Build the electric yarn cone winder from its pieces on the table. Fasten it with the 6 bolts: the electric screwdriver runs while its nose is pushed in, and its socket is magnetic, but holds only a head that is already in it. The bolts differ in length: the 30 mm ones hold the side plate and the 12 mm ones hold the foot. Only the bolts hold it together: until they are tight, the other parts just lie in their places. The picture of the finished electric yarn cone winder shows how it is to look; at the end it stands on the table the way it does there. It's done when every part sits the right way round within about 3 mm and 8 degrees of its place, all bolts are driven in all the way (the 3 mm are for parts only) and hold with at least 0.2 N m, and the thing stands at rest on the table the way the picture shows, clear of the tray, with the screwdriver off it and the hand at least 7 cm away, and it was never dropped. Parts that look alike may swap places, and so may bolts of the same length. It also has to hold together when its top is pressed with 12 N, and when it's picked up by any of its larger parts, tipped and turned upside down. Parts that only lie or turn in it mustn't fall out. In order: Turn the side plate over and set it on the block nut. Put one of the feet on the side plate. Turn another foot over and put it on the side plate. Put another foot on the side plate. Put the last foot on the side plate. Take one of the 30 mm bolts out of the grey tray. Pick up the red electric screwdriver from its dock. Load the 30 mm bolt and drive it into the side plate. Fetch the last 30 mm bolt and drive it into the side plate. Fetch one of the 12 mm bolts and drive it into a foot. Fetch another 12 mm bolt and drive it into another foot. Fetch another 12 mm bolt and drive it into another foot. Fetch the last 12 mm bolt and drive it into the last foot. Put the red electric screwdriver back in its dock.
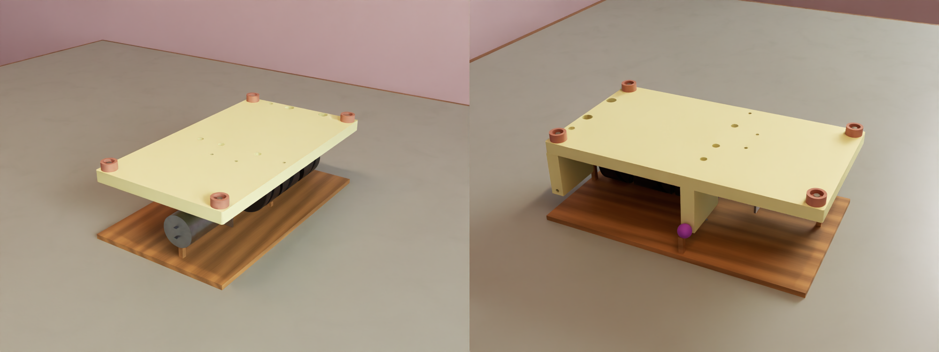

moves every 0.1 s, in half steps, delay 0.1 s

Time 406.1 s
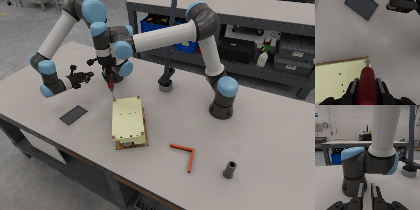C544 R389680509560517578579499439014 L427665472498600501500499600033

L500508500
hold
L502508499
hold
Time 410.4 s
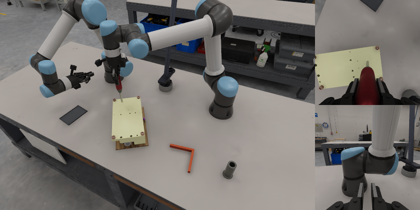C544 R388680509560517578579499439014 L444659460497600501500499600033

L583496434
L585494438
L588492439
L586492440
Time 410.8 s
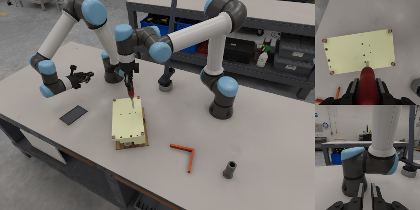C544 R389680509560517578579499439014 L462659446497600501500499600033

L582496437
L579496439
L582496437
L583496439
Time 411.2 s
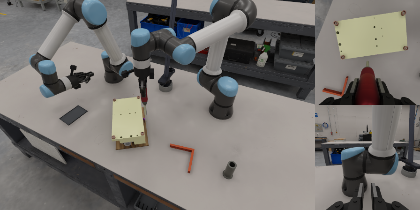C544 R389680509560517578579499439014 L480658432497600501500499600033

L585496438
L582496437
L581496438
L585494438500500500500
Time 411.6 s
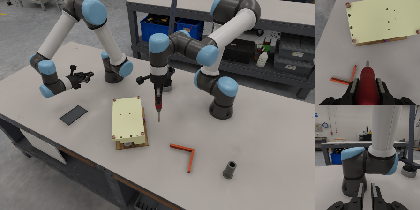C544 R388680509560517578579499439014 L496658421497600500500500600033

L589492441
L589492441
L582492437
L581496435
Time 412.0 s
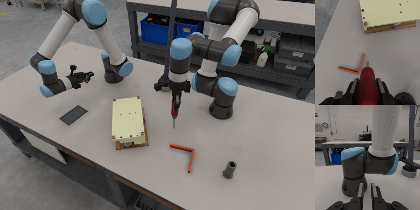C544 R388680509560517578579499439014 L515657408496600501500499600033

L581500435
L583500434
L587498433
L588498434
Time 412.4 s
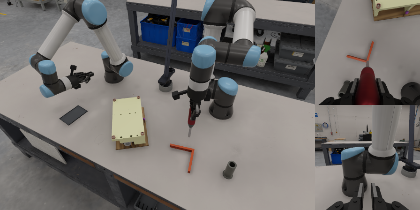C544 R389680509560517578579499439014 L533657394497600501500499600033

L584498436
L584498432
L584498432
L588498430
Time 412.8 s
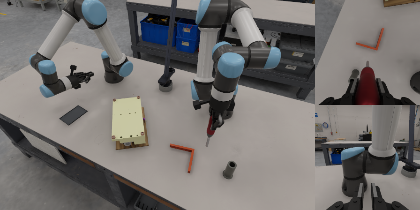C544 R389680509560517578579499439014 L554657378497600501500499600033

L588498434
L584504441
L571508450
L551516464
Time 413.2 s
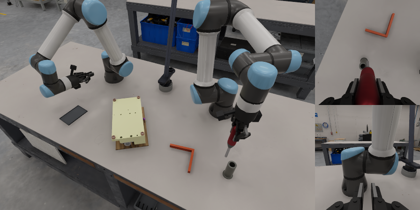C544 R389680509560517578579499439014 L571658366497600501500499600033

L527524479
L509520491
L501508497498500501500
hold
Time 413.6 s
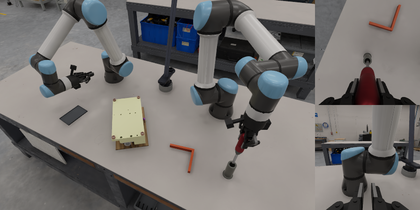C544 R389680509560517578579499439014 L578662361497600500500500600033

L500498500
hold
L500498500
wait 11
L500508500
L502526499
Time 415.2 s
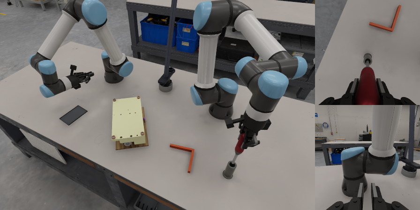C544 R389680509560517578579499439014 L578662361497600500500500600033

L502542499
L499552498
L497556499
L499554503
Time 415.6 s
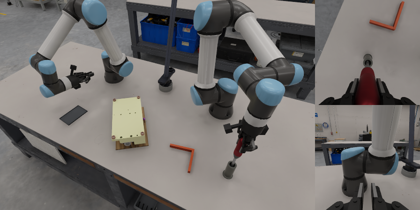C544 R389680509560517578579499439014 L578669360497600500500500600033

L502548504
L502538504
L501526502
L500516500
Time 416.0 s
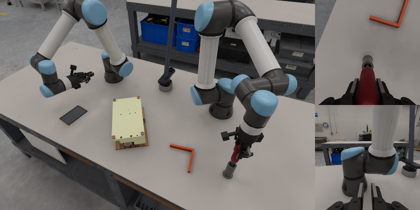C544 R389680509560517578579499439014 L578682361497600500500500600033

L502508499
L500506500
L500506500
L500504500
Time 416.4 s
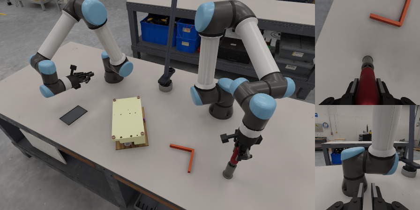C544 R389680509560517578579499439014 L579685361497600500500500600033

L500504500
L499504498
L499504498
L502504499
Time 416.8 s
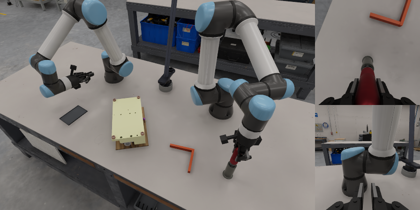C544 R389680509560517578579499439014 L579686361497600500500500600033

L503506501
L501508502
L500506500
L500504500
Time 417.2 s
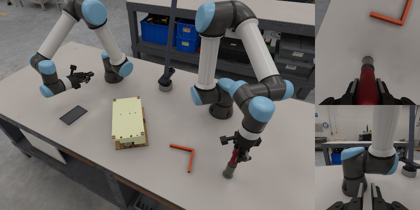C544 R389680509560517578579499439014 L579688361497600500500500600033

hold
hold
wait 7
L500502500499500498522
hold
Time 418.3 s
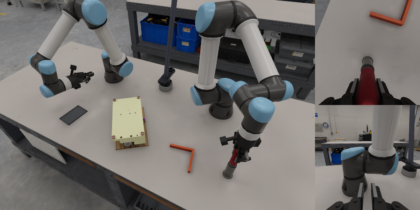C544 R389680509560517578579499439014 L579688361496600500500500600033

hold
hold
L500494500
L500480500
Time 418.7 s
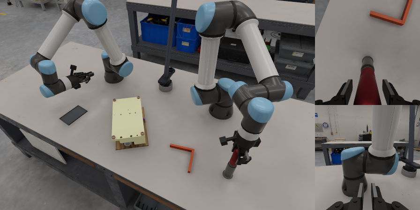C544 R389680509560517578579499439014 L579689361497600500500500600055

L500464500
L503454501
L503448501
L503446501
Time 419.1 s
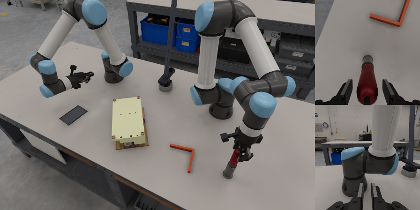C544 R389680509560517578579499439014 L579682361497600499500501600055

L506444490
L513450473
L524452451
L538454433
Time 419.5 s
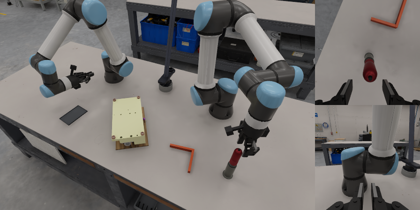C544 R389680509560517578579499439014 L581670358497600499500501600055

L545454418
L544456412
L540460412
L538462417
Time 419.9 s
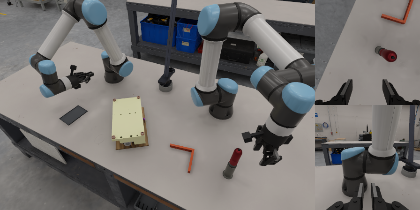C544 R388680509560517578579499439014 L589660342497600500500500600055

L536468430
L528476450
L517484468
hold
